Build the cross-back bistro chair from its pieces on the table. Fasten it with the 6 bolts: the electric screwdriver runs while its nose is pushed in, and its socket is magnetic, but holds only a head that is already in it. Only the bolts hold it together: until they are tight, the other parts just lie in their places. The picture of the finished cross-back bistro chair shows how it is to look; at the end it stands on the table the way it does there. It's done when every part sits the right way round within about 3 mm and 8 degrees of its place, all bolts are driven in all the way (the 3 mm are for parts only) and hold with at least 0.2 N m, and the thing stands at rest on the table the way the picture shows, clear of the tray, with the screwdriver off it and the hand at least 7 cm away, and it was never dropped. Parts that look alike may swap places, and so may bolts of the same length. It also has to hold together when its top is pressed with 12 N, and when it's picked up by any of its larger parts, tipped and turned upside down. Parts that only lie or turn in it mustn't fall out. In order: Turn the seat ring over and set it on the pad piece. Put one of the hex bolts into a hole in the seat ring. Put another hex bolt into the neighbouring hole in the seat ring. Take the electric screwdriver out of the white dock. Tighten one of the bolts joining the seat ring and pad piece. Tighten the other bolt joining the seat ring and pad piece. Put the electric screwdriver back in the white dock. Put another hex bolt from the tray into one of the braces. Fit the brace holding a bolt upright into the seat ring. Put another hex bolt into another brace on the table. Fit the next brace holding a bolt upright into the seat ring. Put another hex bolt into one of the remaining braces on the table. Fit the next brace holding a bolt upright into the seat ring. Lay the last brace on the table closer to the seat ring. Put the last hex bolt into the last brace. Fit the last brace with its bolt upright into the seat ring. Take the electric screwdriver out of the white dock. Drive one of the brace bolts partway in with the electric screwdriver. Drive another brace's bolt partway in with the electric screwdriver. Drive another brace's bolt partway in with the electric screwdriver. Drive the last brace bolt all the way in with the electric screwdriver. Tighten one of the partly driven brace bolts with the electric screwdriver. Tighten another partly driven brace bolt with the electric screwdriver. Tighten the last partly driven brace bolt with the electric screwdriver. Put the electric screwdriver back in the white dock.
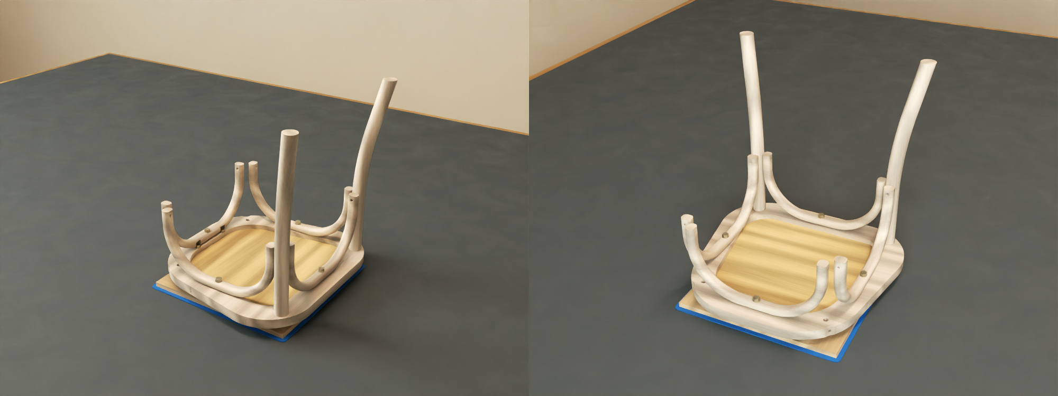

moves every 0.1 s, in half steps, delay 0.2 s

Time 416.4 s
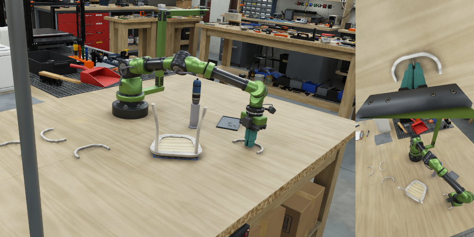C521 R579648572499600499563500422006e508574596

R503500503
R503500503499500502500
R505500503495500505500
R505500505495500505500
R505502505497500503500
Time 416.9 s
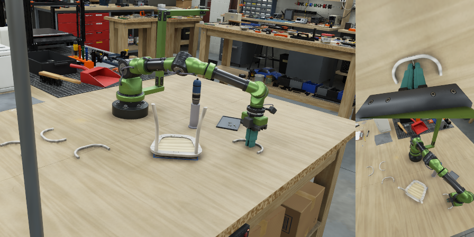C521 R580648573498600499563500422006e509575597

R505502503497500503500
R507502504
R508502506
hold
hold
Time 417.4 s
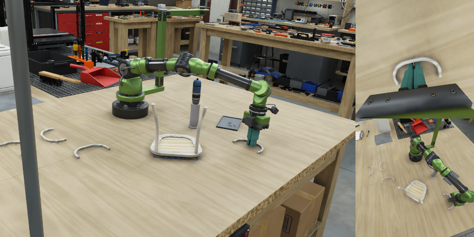C521 R582648574495600496563500422006e512577600

hold
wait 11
R500502500499500502514
R500502500499500502507
R500502500500500500500
hold
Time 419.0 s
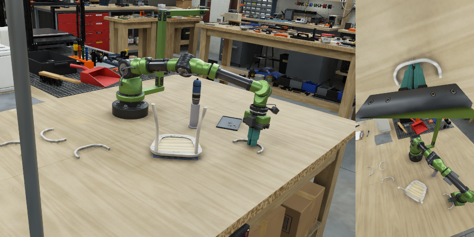C521 R582648574495600496563500422006e513577601

hold
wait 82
R498496499500498500500
R493488496502494499500
R490480494504484499540
R490482501506466500540
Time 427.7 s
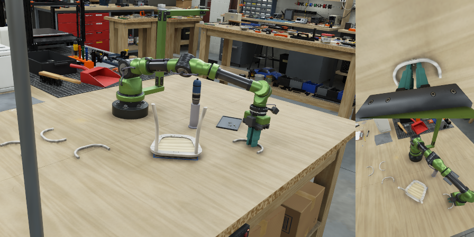C521 R582648574495600496563500423013e512577600

R489488507511450501540
R489492513512442499540
R490494515514438496540
R489492513513438494531
R490492511513436494500e480498480
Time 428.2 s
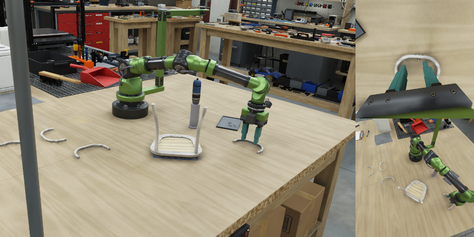C521 R579644575496600502586504450049e509573598

R492490508512436493500
R493488506512438491500
R495486503511438487500
R494488500511438487500
R496488499510438485500
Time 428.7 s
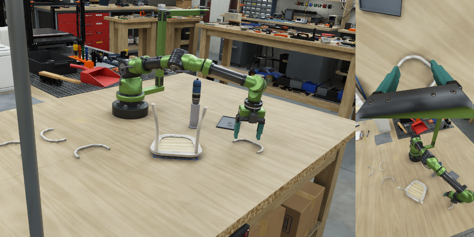C521 R577641578499599512600500508080e504572593

R497488497510438483500
R501488496507438480500
R500488494504438478500
R501488496504438476500e483508484
R500488494504440476500
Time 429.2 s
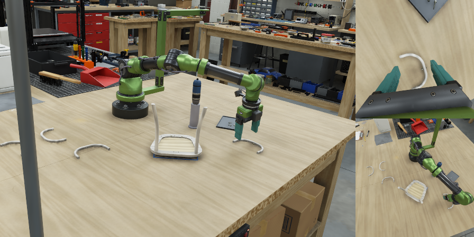C521 R576638577505598522577483561080e500572590

R500488494502442475500
R500488494500442471500
R502488491498442469500
R502488491496444468500
R502486493494444469500
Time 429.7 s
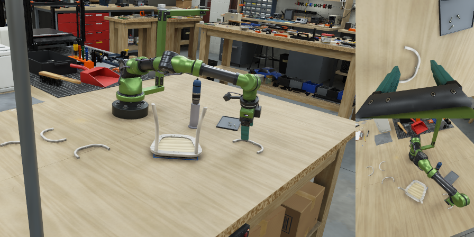C521 R576635576513595528532469590080e496573586

R504486491491444467500e474510482
R503486489489446466500
R502488485486450464500
R502496485485452467500
R503508487485458469500
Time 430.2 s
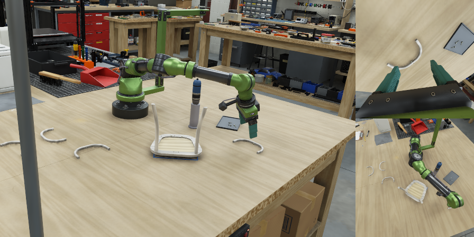C521 R577631573526591533467476591080e489574581

R502520493487468476500
R503526495492480486500
R502530499496492493500
R502526499
R500516500
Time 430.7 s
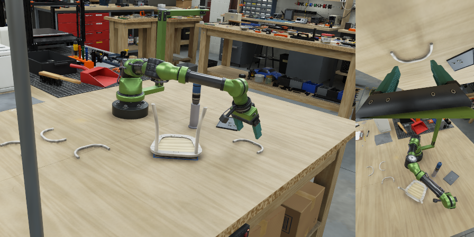C521 R578633571536587533435498576080e483578577

R500504500
hold
hold
hold
hold
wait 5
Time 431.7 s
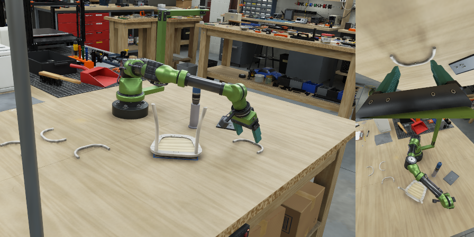C521 R578637571538587533434500575080e483580577

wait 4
R500504500
R498516501
R498526501
R502530499e501524498
R502528499
R502524499
R500518500
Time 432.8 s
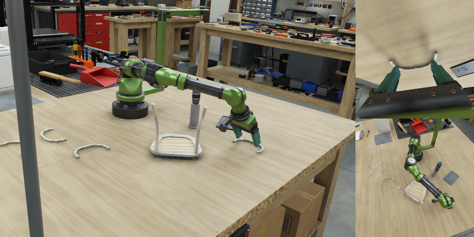C521 R578642571538587533434500575080e483583576

R501510502
R500504500500500500514
hold
hold
hold
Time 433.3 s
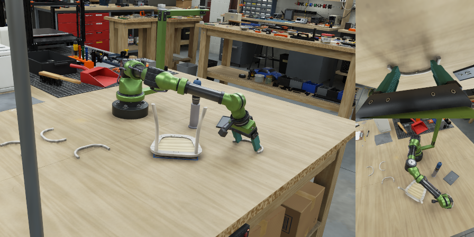C521 R578646571538587533434500575080e483585576

hold
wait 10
R500494500
R502478499
R498458499499500502500
R485440498496504509500
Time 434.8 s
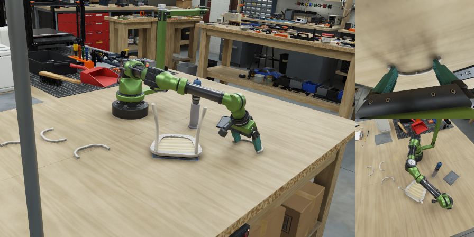C521 R578646571538587533434500575091e483585576

R470428496492508517500
R461416494487510522500
R455410493486512526500e495424526
R450406491485514531500
R447408487484516533500
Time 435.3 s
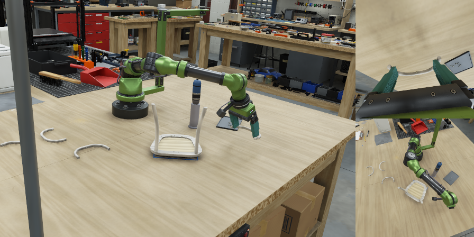C521 R573629570529592526438498578091e482570579

R438414486483516538500
R426424485482518540500
R412438482482518542500
R400456481483520544500e492458531
R392474481483520544500
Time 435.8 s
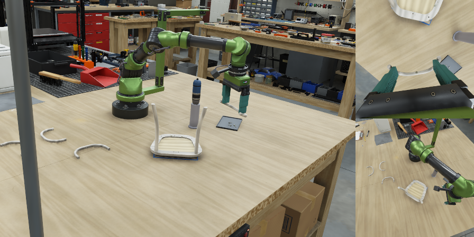C521 R556605566501600509453493588091e483551590

R385490481483520546500
R384496484485520545500
R387498487485518545500
R389502488487518545500e489484513
R392510490489518544500
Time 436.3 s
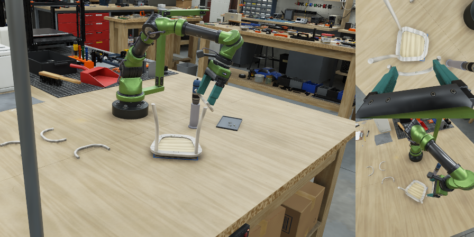C521 R527598562462592497474492596092e479540597

R394528489491516544500
R400546490490514540500
R413562490491514537500e499524471
R427572491494512533500
R440576493495510528500
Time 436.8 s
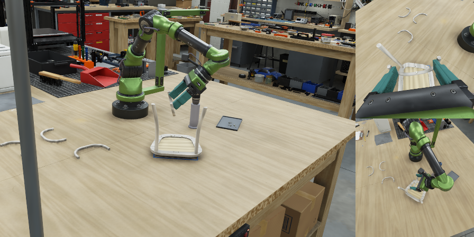C521 R498604559429570497492496600092e476538599

R459574494496508522500
R491564496498504515500
R512550499500502508500
R518536499
R515524500
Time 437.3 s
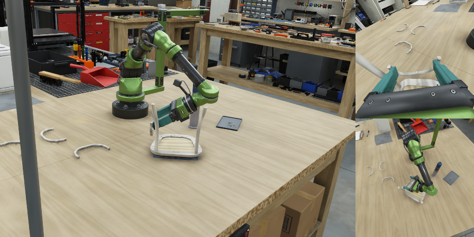C521 R484621557414552501501500600091e480549590

R506512500
hold
hold
hold
hold
hold
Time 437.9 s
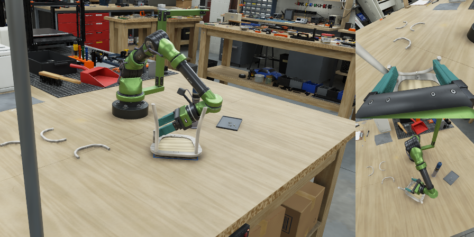C521 R488629557413550501501500600091e483554588

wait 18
R502500499
R506498500e499504496
R511496503
R511500501
R509504502
R504504501
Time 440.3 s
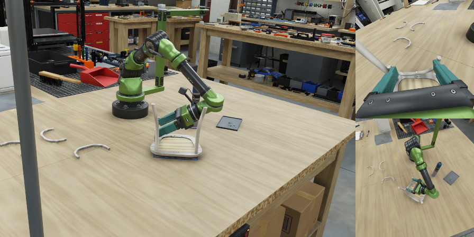C521 R489628557413550501501500600091e483555587

R502504501
hold
hold
hold
hold
hold
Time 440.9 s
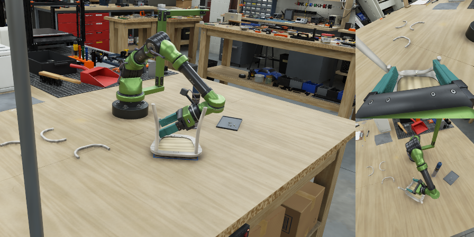C521 R490629557413550501501500600091e485556587

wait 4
R500502500
R499502498
R499504498
R499510498
R500510500
R502506499
R502504499
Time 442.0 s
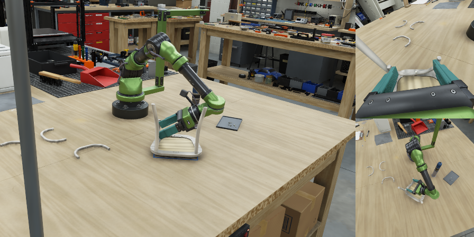C521 R490631557413550501501500600091e485556587

R499502498
hold
hold
hold
hold
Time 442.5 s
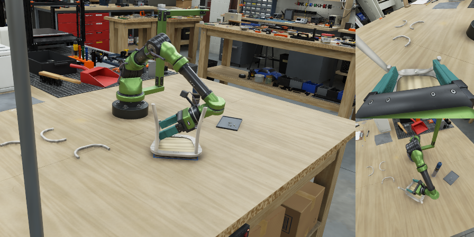C521 R490631557413549502502500600091e485557587

hold
hold
hold
hold
hold
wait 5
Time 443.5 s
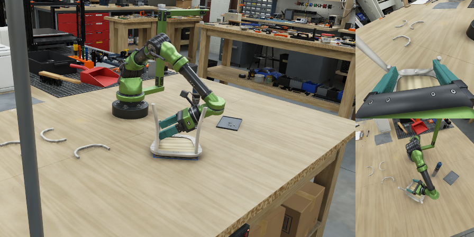C521 R490631557413550502502500600091e485557587

hold
hold
hold
hold
hold
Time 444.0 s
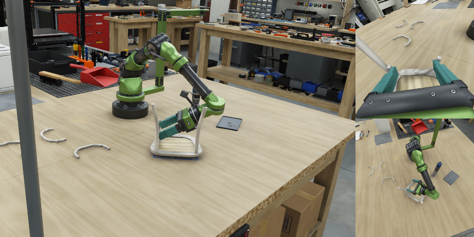C521 R490631557413550502502500600091e485557587

hold
hold
hold
R498502499499500498490
hold
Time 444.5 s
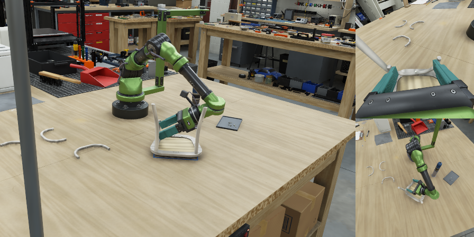C521 R490631557413550502502500600091e485557587

hold
hold
hold
R500502500
hold
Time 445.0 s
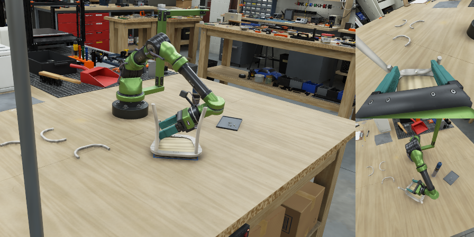C521 R490631557414550502502500600081e485557587

hold
hold
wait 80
R502494501
R511480501498500501500
R525468508491502498460
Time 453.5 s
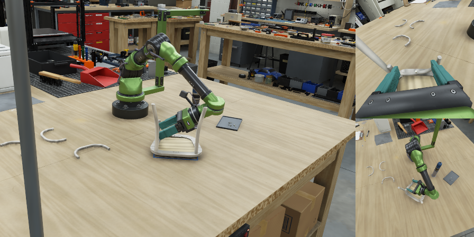C521 R490631557414550502502500600081e485557587

R542458524476508494460
R553458542461512488460
R554464554452516482460e491466521
R555472558447522479468
R554480554446526475500
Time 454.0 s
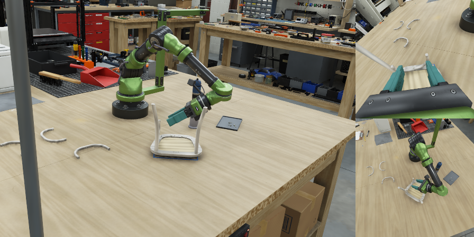C521 R500622563417556495509521597050e487551592

R553488550450528474500
R550492549451530472500
R552496548453532471500e498498501
R550498547457534470500
R550502547458536468500
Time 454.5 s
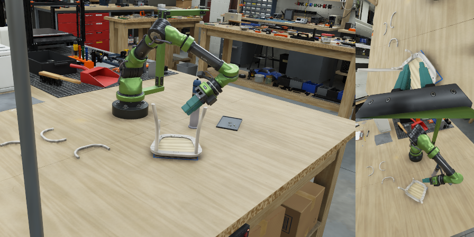C521 R515617578430569484541558571025e485545596

R552504546460538467500
R552504548464540466500e506512492
R550502549466542466500
R548502549470544465500
R551502551474546464500
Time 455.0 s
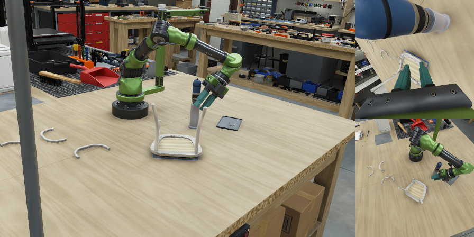C521 R529618591446581477577559527025e486547596

R553504552476548465500e517522493
R552506554481550466500
R552510554484552465500
R554514556487554466500
R557522557490556470500e534540497
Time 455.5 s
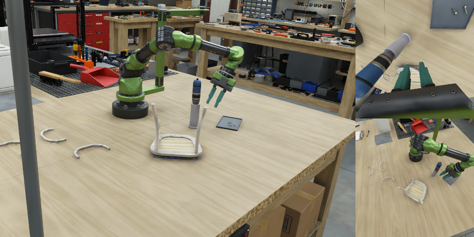C521 R543619605464591478592531477025e491551594

R558532561494556471500
R558540561497556472500
R555548558498552476500e540558502
R546556548501542481500
R530556533503530489500
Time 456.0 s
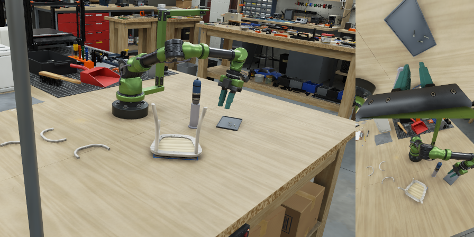C521 R557626620479597485575506435025e500562594

R517550518502518493500
R508544506
R500532500
R499514498
R499504498
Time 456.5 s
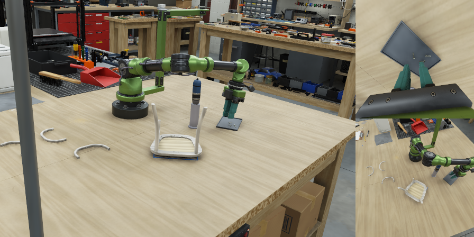C521 R565640628485598490557500418025e506574594

hold
hold
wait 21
R502504499500500500492
R504516501
R505524503500498500500
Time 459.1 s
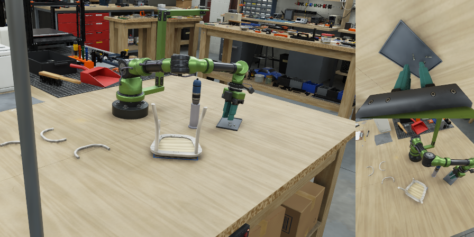C521 R564641628485598490558500418025e506575594

R503522503
R503518503e504518499
R502512501
R500506500
hold
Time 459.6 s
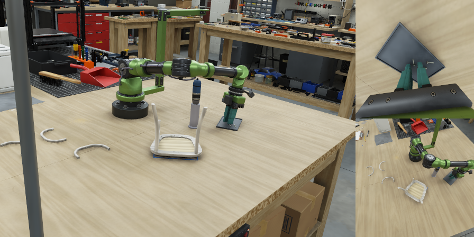C521 R565647628485598490558501419017e508579594

hold
R500500500500500500483
hold
hold
hold
hold
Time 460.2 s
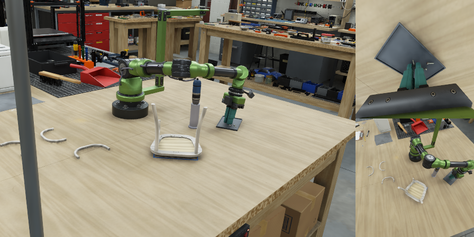C521 R565647628486598490558500419007e508579594

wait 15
R500498500
R500484500
R498466499500498500500
R485448481501490504500
R470440465505480509500
R460434451507472512500e457452480
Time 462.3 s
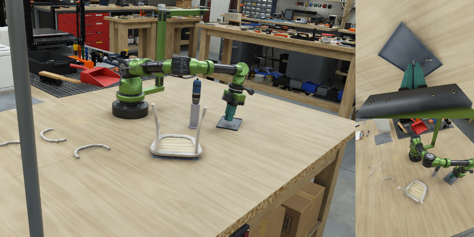C521 R565642628486598490560501420006e507577594

R454430444508468514500
R449434439510466516500
R444442438515464517500e449454487
R440452437517462516500
R433458437519462516500
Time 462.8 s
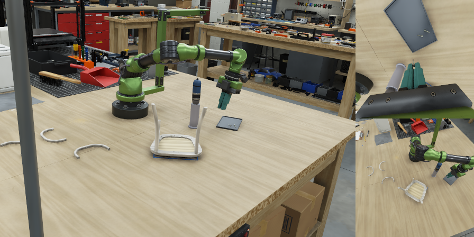C521 R553624613477597493579515440006e495563590

R431466436523462515500e440470485
R432472433526464514500
R429480434528464511500
R421488436529466507500e432486485
R417494437530468502500
